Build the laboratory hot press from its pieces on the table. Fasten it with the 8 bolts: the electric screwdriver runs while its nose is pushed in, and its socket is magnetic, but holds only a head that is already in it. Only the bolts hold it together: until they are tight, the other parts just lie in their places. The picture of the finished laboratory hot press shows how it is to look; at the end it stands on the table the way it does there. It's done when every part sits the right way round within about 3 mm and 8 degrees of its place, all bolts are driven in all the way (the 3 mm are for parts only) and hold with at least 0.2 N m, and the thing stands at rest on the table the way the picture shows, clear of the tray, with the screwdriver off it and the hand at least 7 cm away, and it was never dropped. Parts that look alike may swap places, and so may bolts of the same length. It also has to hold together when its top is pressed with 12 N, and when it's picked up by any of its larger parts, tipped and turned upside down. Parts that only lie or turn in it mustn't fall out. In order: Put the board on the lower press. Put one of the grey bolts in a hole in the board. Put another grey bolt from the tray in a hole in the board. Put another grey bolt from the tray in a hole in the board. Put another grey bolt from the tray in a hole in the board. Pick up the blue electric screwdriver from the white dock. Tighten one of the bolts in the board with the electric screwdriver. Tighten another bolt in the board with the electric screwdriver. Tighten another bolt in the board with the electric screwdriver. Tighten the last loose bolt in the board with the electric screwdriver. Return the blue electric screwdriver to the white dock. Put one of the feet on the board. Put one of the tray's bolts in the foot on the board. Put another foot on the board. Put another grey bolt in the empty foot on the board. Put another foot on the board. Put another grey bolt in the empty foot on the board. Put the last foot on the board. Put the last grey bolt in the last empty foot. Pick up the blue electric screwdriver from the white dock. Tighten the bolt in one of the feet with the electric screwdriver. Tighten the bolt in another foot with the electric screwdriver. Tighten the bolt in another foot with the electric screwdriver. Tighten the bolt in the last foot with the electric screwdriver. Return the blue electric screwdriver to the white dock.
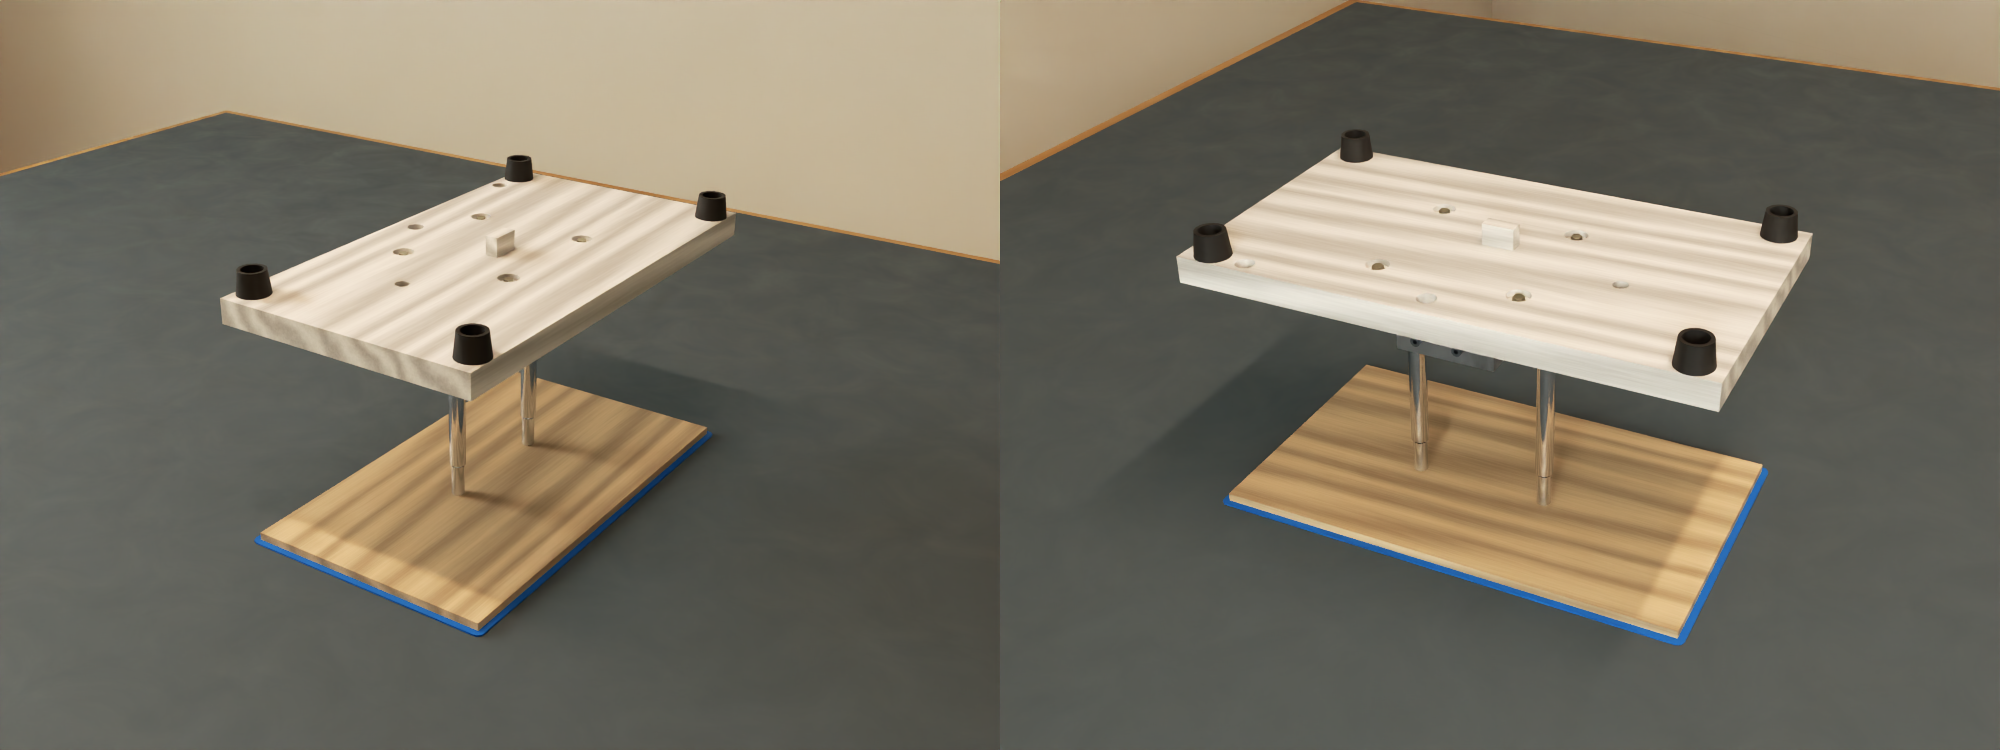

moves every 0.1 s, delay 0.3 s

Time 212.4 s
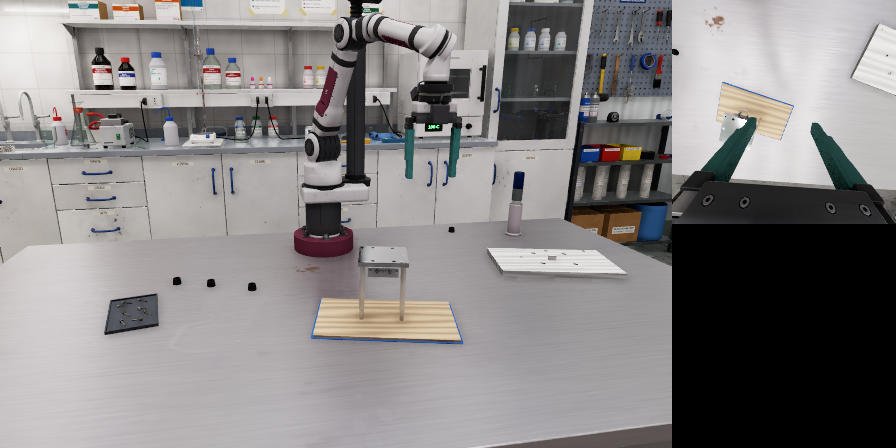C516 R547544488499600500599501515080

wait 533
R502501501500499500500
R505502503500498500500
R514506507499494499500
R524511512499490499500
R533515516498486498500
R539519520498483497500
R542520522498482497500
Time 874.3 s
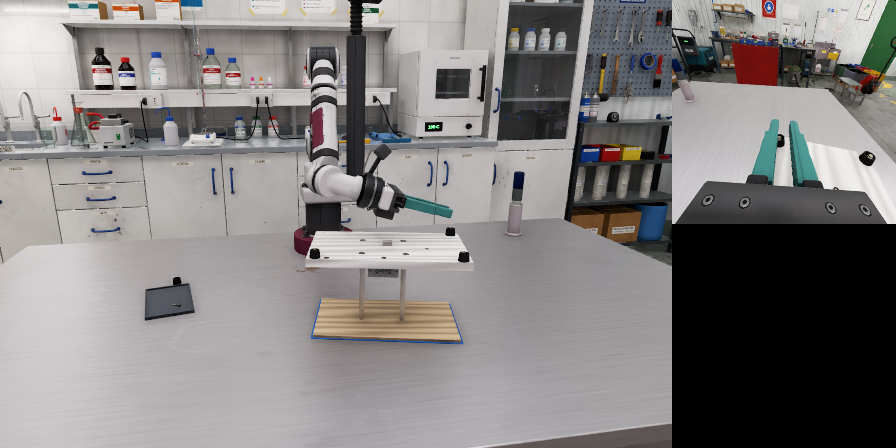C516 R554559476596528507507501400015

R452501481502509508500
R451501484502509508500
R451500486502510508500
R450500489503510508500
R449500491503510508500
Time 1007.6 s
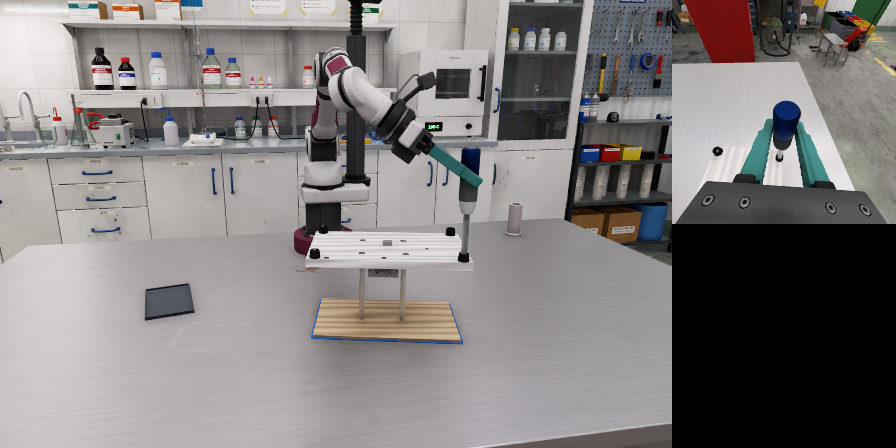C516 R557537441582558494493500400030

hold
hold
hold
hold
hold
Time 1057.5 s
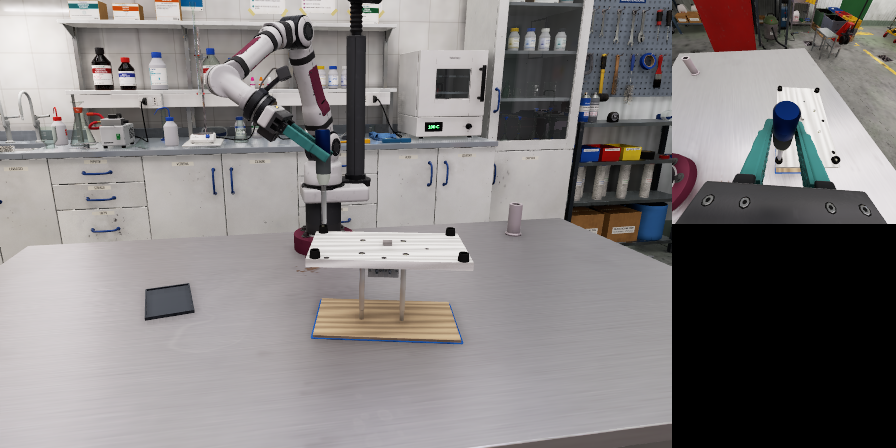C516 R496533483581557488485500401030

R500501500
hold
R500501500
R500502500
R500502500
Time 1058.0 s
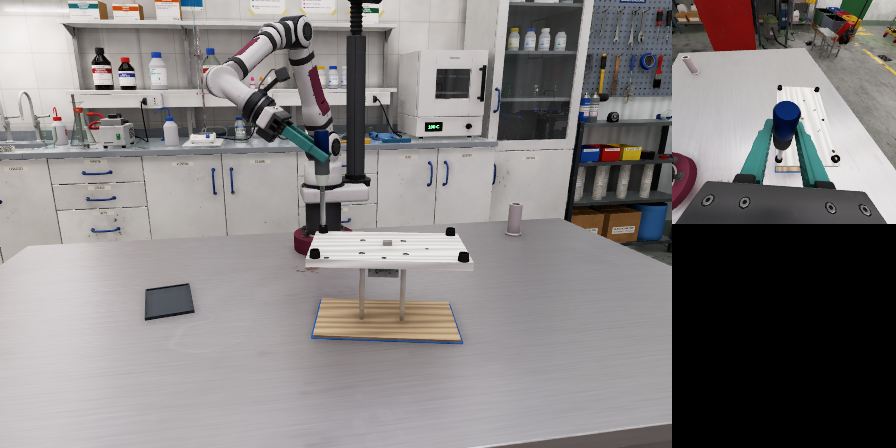C516 R495533483581557488485500401030

R500501500
hold
hold
hold
R500499501
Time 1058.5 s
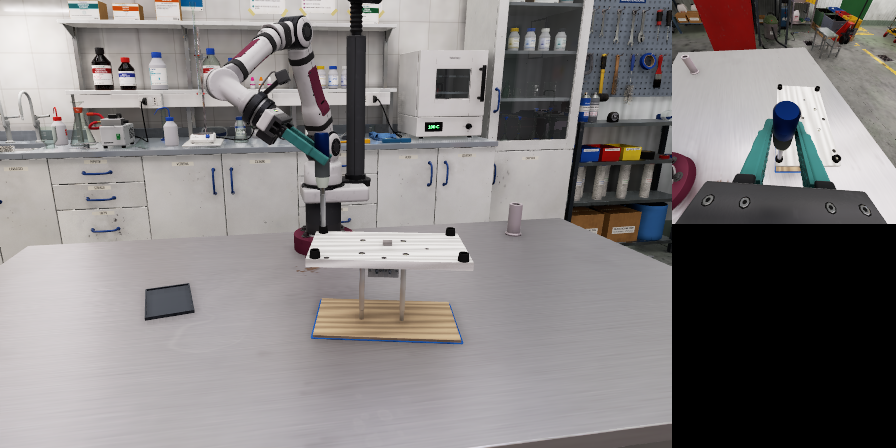C516 R496534483581557488485500401030

hold
hold
R500499500
hold
hold
R500500499
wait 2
R500500500
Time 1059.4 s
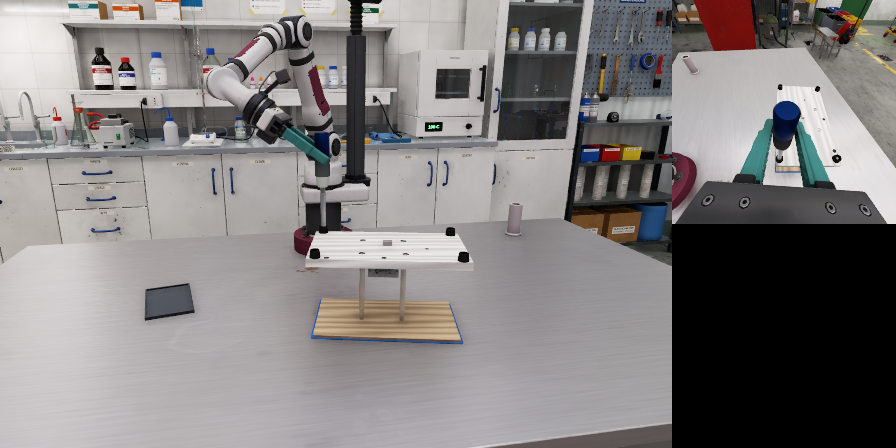C516 R496534483581557488485500401030

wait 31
R499500500
R499501500
R500502500
hold
R500503500
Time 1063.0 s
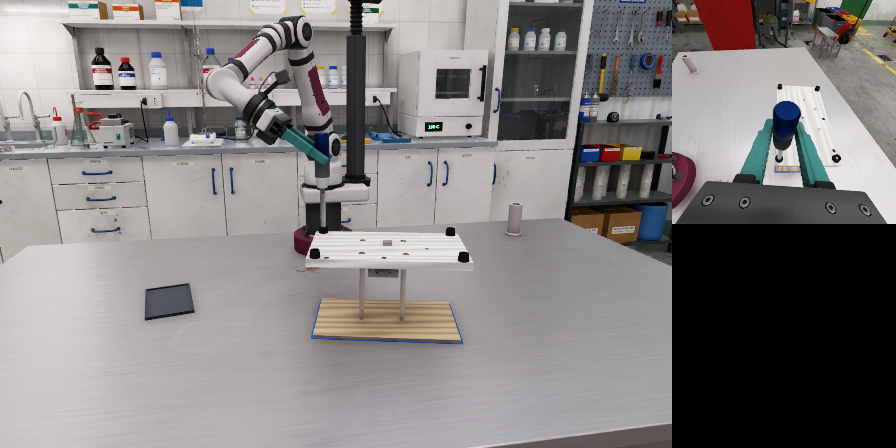C516 R495534483581557487485500401030

R500504500
R500504500
hold
hold
R501503500
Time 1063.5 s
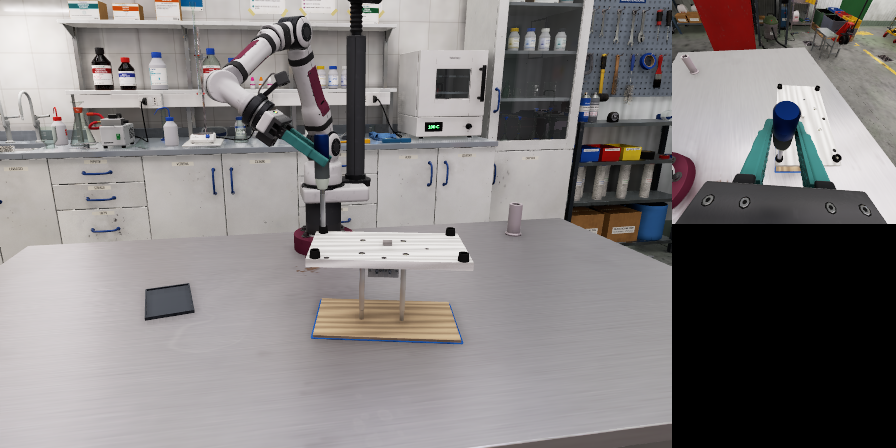C516 R495535483581557488485500401030

hold
R500503500
hold
R500503500
hold
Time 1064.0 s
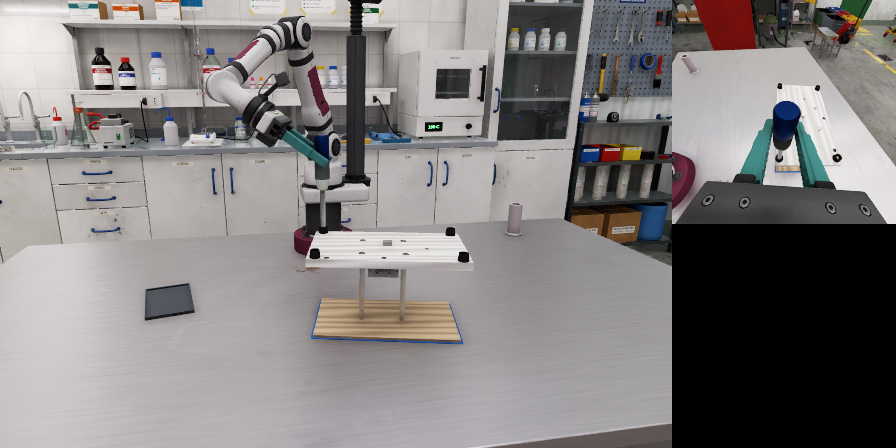C516 R495535483581557488485500401030

hold
R501503500
hold
R500503500
hold
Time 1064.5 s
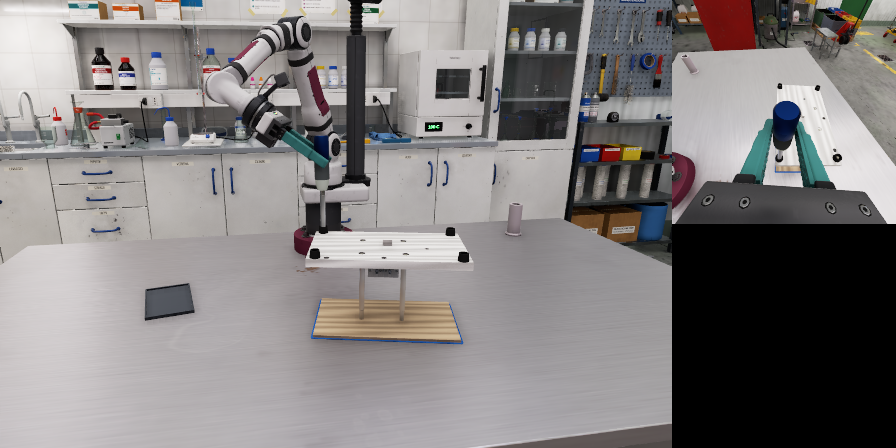C516 R495536483581557488485500401030

hold
R501503500
hold
R500503501
hold
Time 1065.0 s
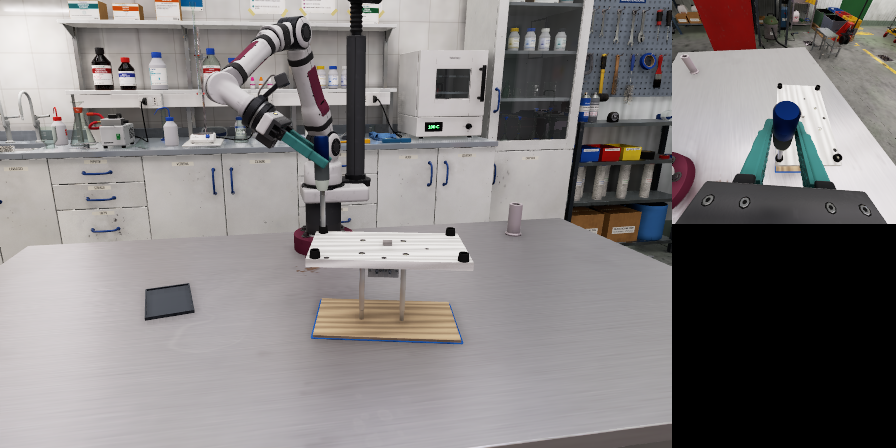C516 R495536482581557488485500401030

R500503500
R501504500
hold
hold
hold
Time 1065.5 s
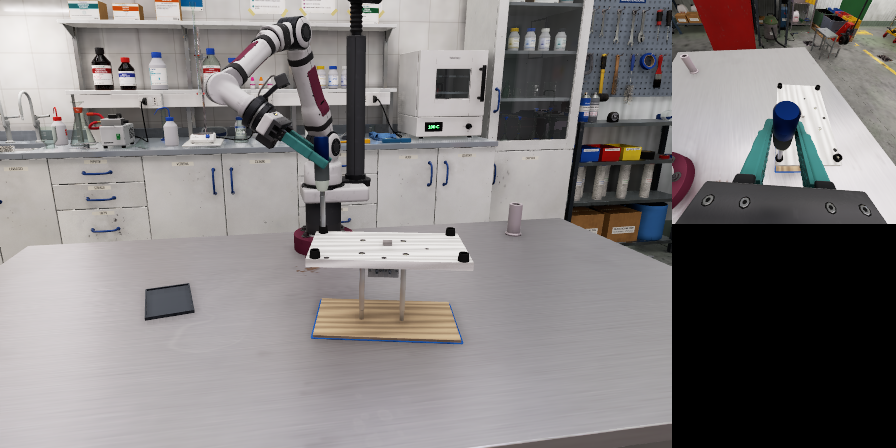C516 R495536483581557488485500401030

R500503500
hold
hold
hold
R501504500
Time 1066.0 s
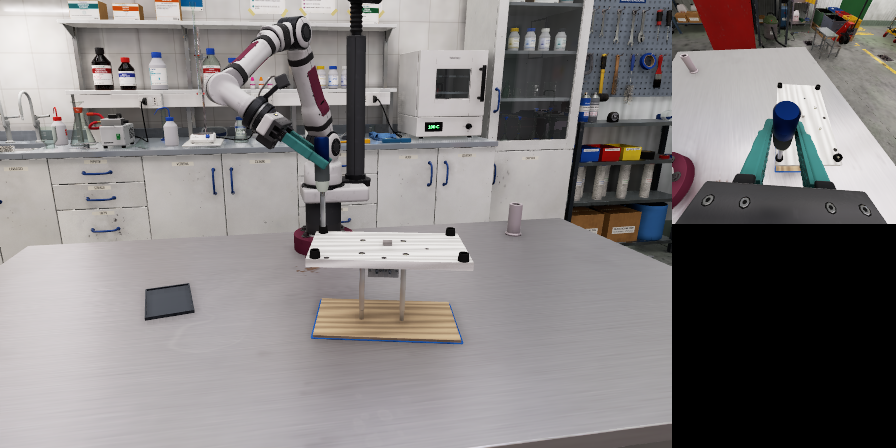C516 R495536483581557488485500401030

hold
hold
hold
R500503500
hold
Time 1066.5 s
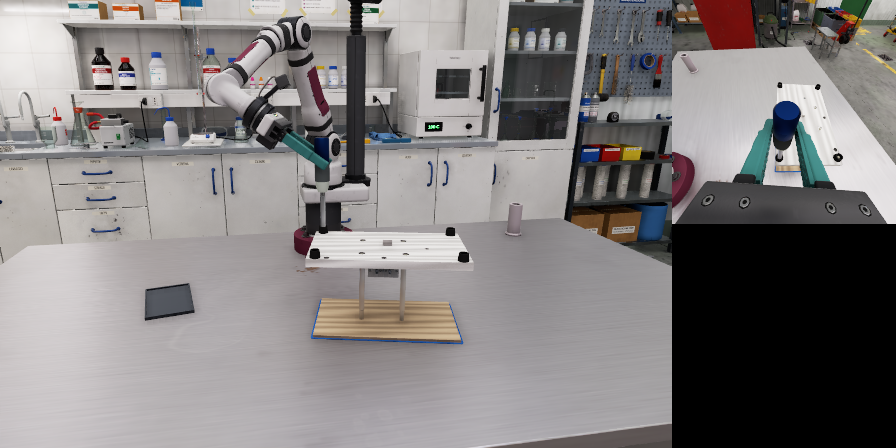C516 R495537483581557488485500401030

R500504500
hold
hold
hold
hold
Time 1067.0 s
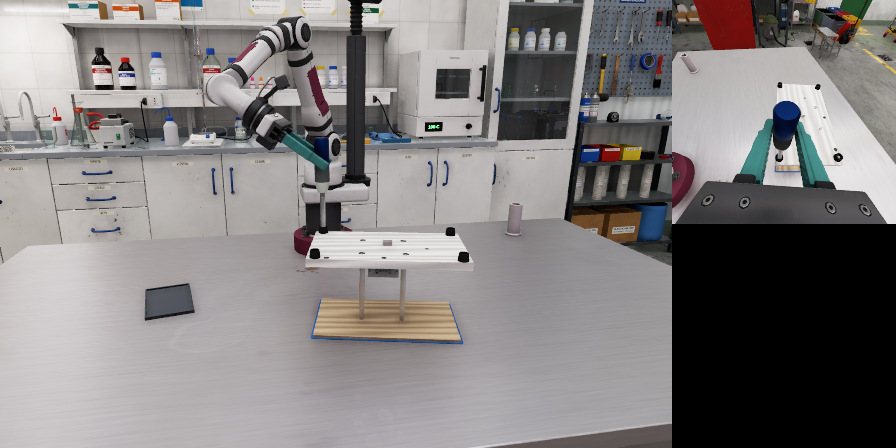C516 R495537483581557488485500401030

hold
hold
R500504500
hold
hold
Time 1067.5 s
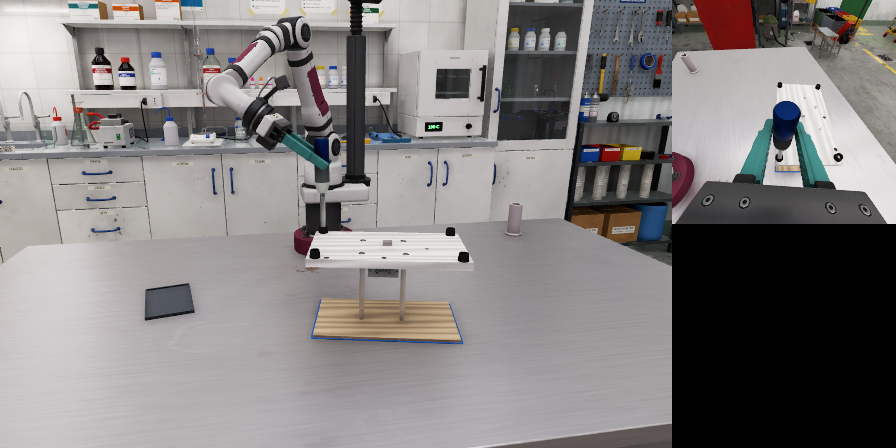C516 R495537483581557488485500401030

hold
hold
hold
hold
hold
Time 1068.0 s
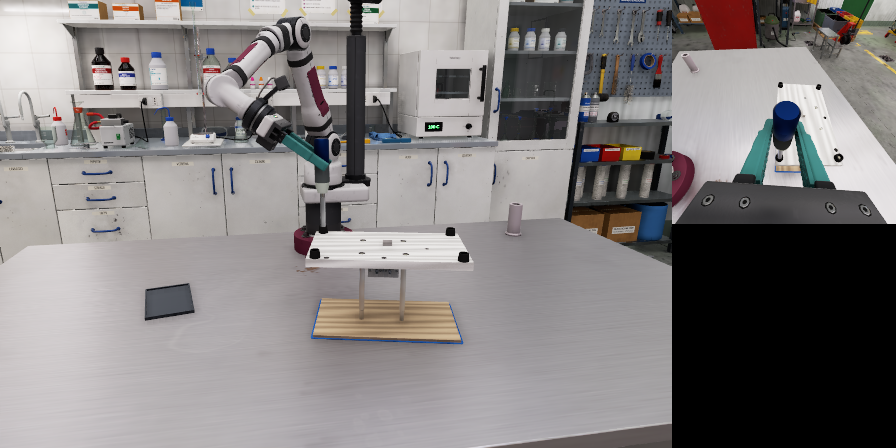C516 R495537483581557488485500401030

hold
hold
hold
hold
hold
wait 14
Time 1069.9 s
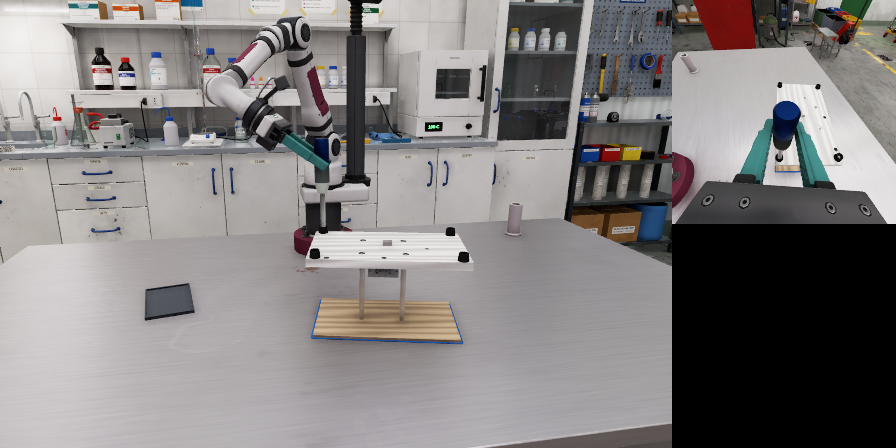C516 R495537483581557488485500401030

hold
hold
hold
hold
hold
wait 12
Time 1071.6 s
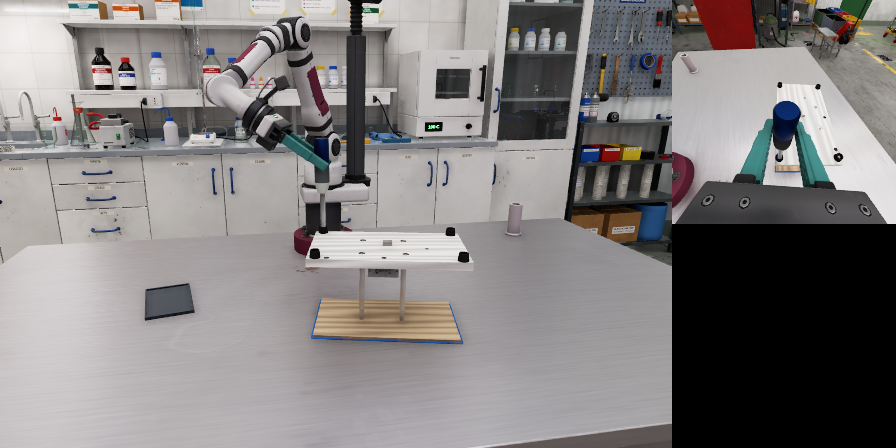C516 R495537483581557488485500401030

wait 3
R500501501
R500494501
R501484500
R503471499500499501500
R510468498500497500500
R522479494500495500500
R534491492500492500500
R543497492500489500500
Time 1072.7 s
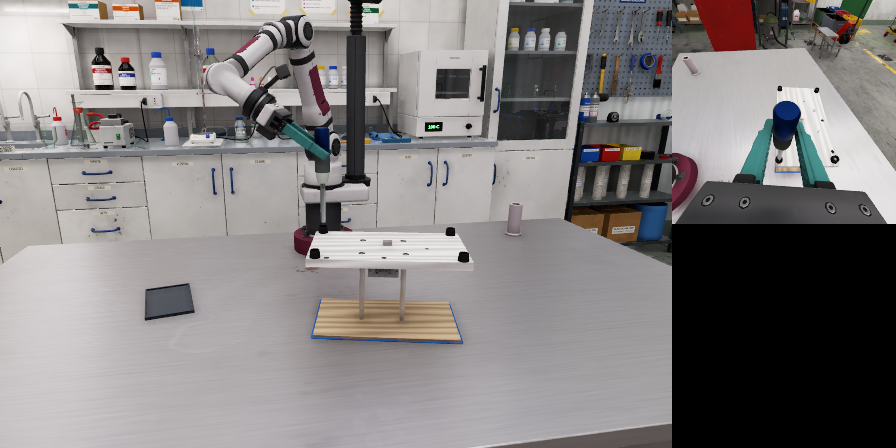C516 R496530482581558488485500401030

R550499493500488500500
R553499495499489500500
R554499498499489500500
R554499502500489500500
R553499505500489499500
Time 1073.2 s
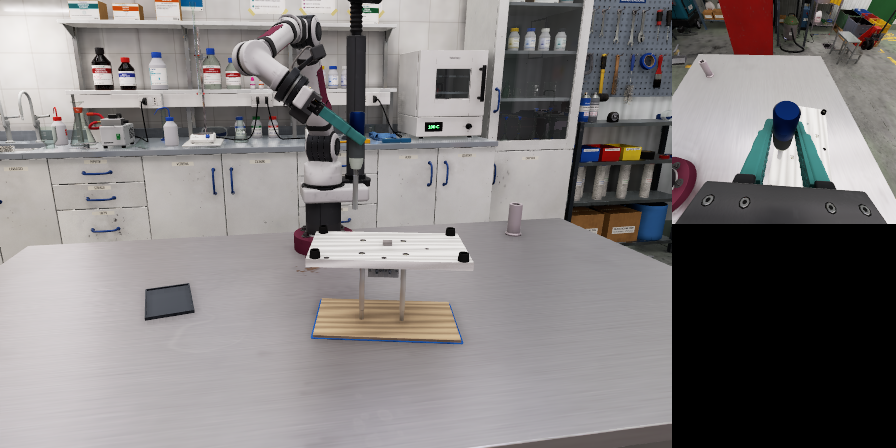C516 R515524479580560502502501400030

R552499508499489499500
R552500511499489500500
R552499514499490500500
R550499517500490499500
R549499520500490499500
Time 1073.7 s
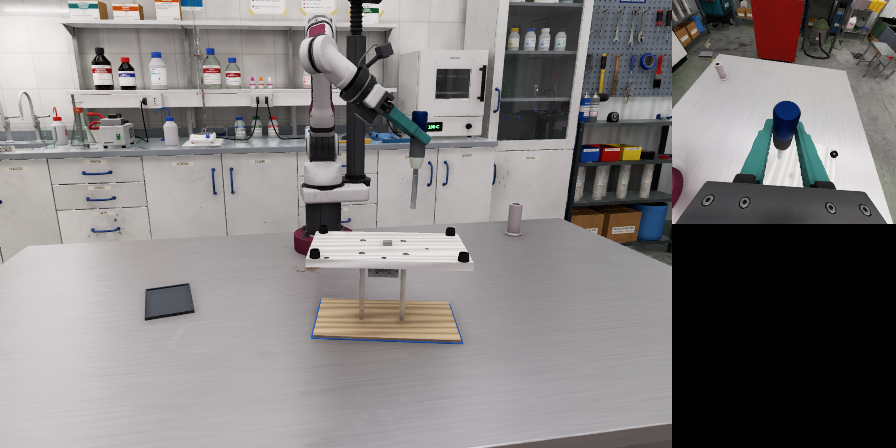C516 R545524480577561519524500403030

R548500522500490499500
R547500525500490499500
R545500527500490499500
R544500530500490499500
R542500533500491499500
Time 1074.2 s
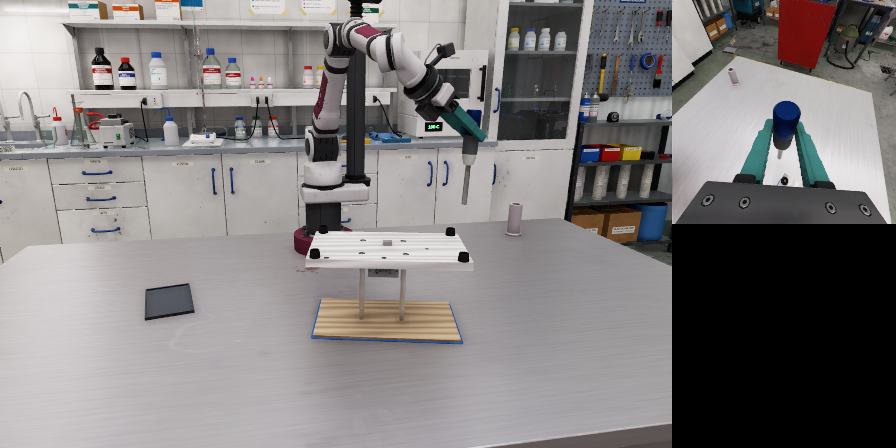C516 R572524490571561534543500410030

R540500535500491499500
R539500536500491499500
R538499538500491499500
R537499540500491499500
R535499541501491499500
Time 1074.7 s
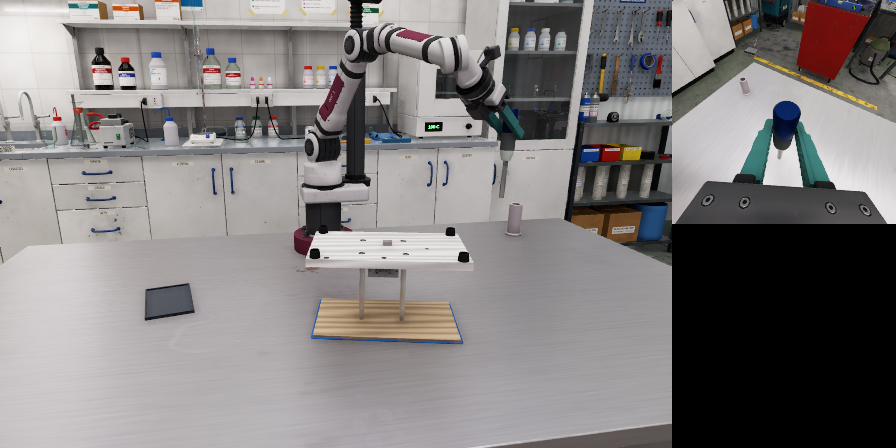C516 R596525507564561546559500419030

R532499542501491499500
R529499544501491499500
R527500546501491499500
R525500547501492499500
R523499548501492499500
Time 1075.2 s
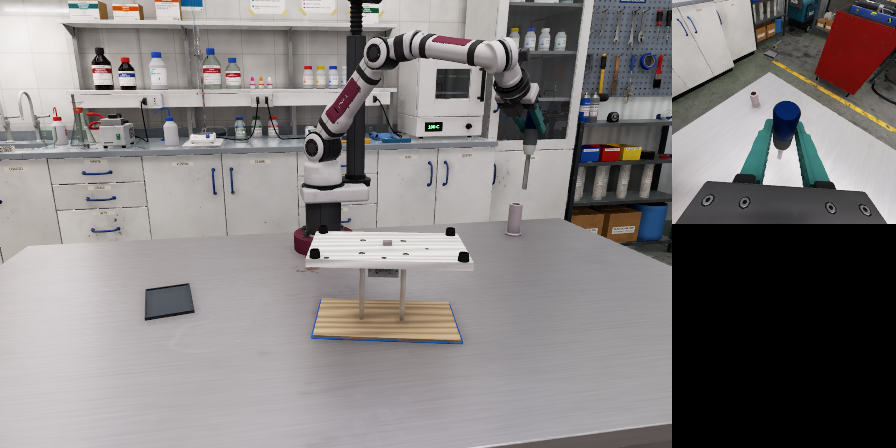C516 R615524529555561557572500431030

R521499549501491499500
R520500549501492499500
R517500550501492499500
R515500550501492499500
R513504551501492499500
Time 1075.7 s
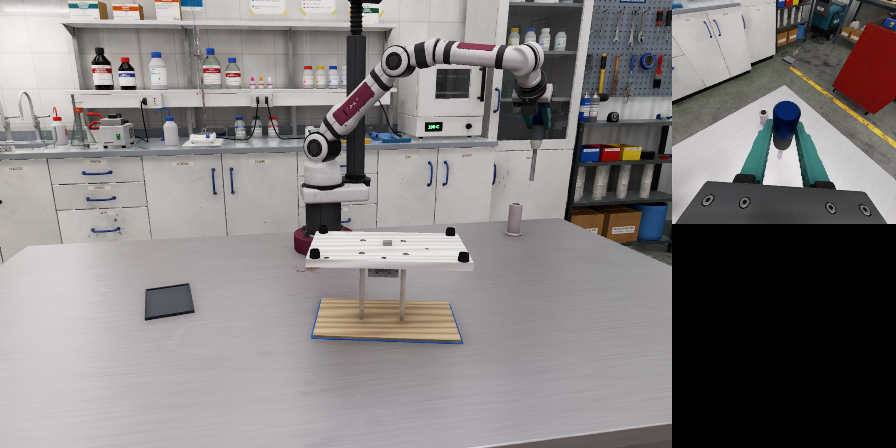C516 R629524554545560566583500444030

R510511551501492499500
R508521549501493499500
R506530546502493499500
R504536541501494500500
R503538533501495500500
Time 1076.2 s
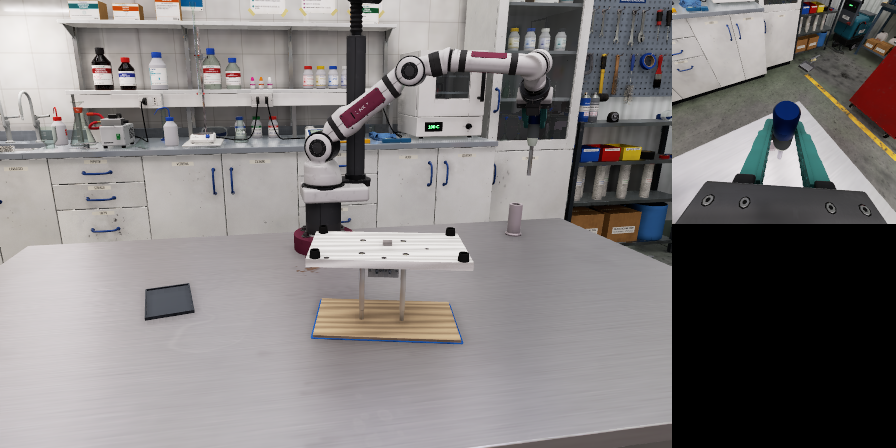C516 R637527582534560573590500457030

R502536521501497500500
R500529511
R500518503
R500509500
hold
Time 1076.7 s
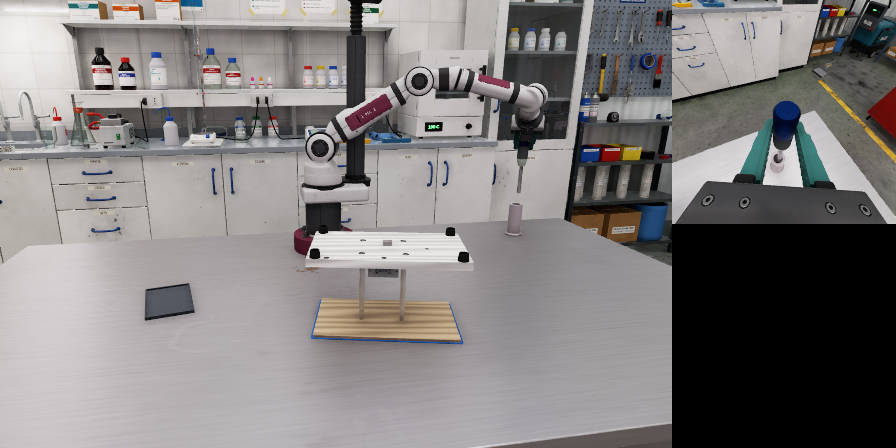C516 R639545602527558577594500467030

hold
hold
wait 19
R500501500
R500503500
R499508500
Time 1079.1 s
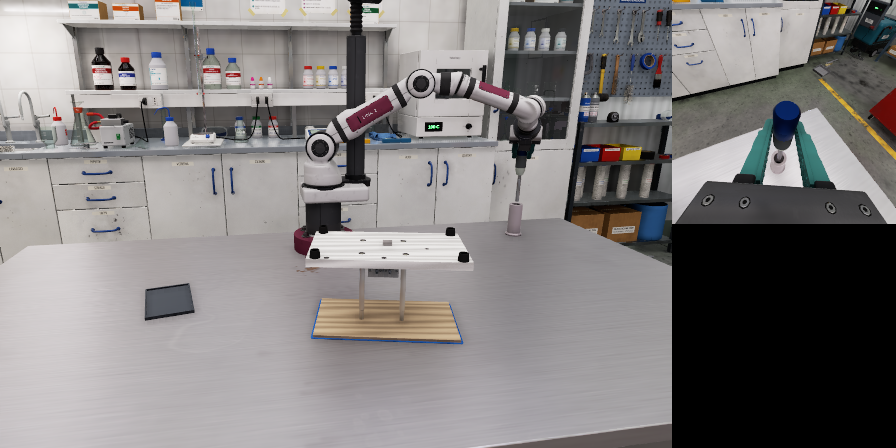C516 R639550603527558577594500467030

R499514500
R500519500
R500522500
R499524500
R500525500
